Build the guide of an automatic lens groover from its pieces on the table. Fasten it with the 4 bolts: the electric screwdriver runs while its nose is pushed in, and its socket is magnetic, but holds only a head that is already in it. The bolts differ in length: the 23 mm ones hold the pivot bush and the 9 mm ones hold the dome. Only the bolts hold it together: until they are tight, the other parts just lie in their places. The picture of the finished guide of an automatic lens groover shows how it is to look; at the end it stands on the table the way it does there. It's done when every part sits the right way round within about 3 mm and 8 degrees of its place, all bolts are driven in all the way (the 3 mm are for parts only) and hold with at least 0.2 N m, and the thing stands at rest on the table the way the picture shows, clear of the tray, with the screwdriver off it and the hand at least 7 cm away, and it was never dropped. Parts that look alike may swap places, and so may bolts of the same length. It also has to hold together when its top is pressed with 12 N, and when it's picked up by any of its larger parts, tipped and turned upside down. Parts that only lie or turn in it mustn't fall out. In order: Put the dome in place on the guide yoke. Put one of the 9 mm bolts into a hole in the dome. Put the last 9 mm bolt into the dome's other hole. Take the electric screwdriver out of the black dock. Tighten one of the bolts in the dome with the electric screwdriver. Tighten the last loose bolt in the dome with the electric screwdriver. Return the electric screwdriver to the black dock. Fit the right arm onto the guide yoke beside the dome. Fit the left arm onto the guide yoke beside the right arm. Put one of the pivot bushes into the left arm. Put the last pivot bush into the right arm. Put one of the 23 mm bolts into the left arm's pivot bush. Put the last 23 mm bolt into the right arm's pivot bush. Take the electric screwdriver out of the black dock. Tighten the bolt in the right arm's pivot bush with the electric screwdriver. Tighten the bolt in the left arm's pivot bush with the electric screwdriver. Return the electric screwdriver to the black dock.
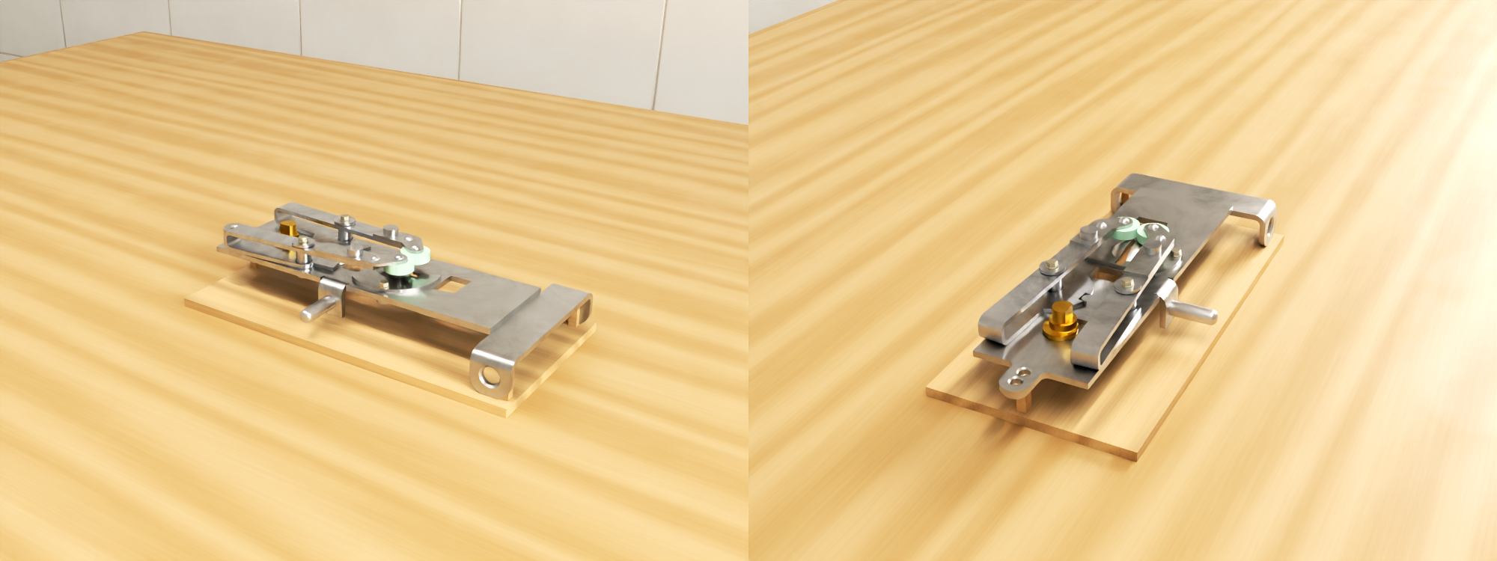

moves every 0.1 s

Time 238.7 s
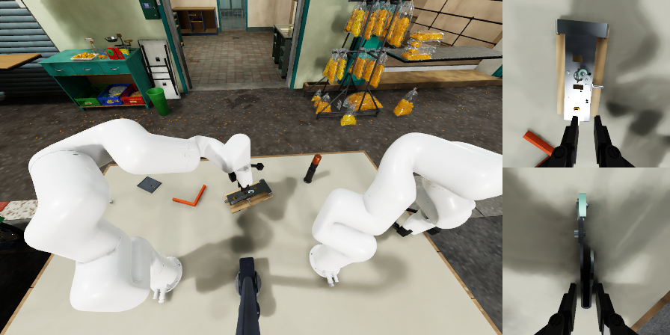C549 R682695322499600499582502558026e605566315 L494663362499600501551501414021e429560289

hold
hold
R500500501500500500482
hold
R500500500
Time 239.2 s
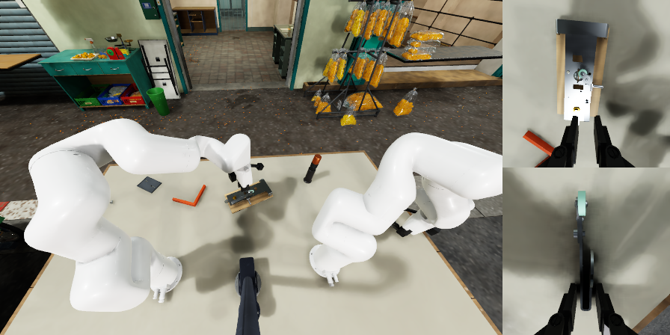C549 R682696322499600499582502558025e605566315 L494663362499600501551501414021e429560289

hold
hold
hold
hold
